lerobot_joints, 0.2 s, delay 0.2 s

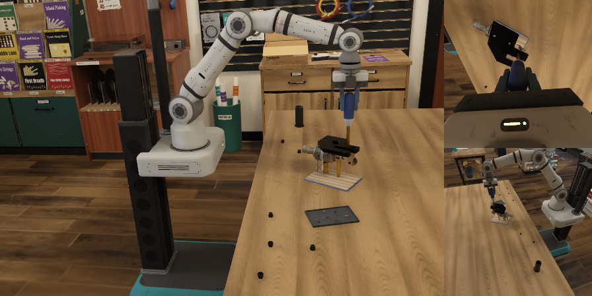R joints 12 34 72 0 75 79, 667 -125 293, 1 0 -100, 100 -1 1, 34. Torso joints 455. Base. Camera 529 -1617 758, -19 91 -38, 98 18 -7
{"j1.pos": 11.7, "j2.pos": 33.7, "j3.pos": 71.6, "j4.pos": 0.2, "j5.pos": 74.6, "j6.pos": 78.7, "grip.pos": 30, "t1.pos": 455.0, "forward.pos": 0.0, "left.pos": 0.0, "turn_left.pos": 0.0}

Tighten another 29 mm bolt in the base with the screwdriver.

{"j1.pos": 11.7, "j2.pos": 34.1, "j3.pos": 71.6, "j4.pos": 0.1, "j5.pos": 74.7, "j6.pos": 78.8, "grip.pos": 0, "t1.pos": 454.8, "forward.pos": 0.0, "left.pos": 0.0, "turn_left.pos": 0.0}
